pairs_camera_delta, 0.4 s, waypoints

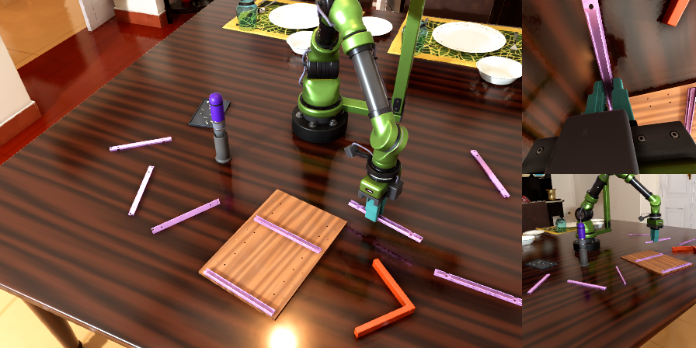R 262 88 1015, 5 73 68, -66 54 -53, 13. Camera 819, -4 -74 -68

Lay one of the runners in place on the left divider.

position x=-134 y=-21 z=+39 rotation rx=-0.2 ry=-2.6 rz=-2.4 grip=-4
